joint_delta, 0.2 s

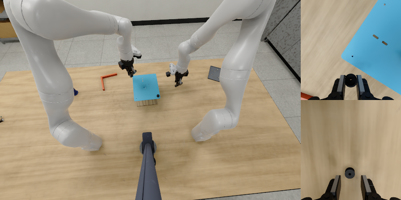R joints 1 36 -14 116 16 31 63, 444 -253 51, 0 0 -100, 100 0 0, 31. L joints 38 28 8 95 -4 57 26, 451 82 176, 0 0 -100, -81 -59 0, 17. Camera -96 -5 807, 47 -4 -88, -8 -100 0

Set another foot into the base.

R500500500500500499500500 L509531495469496497487493
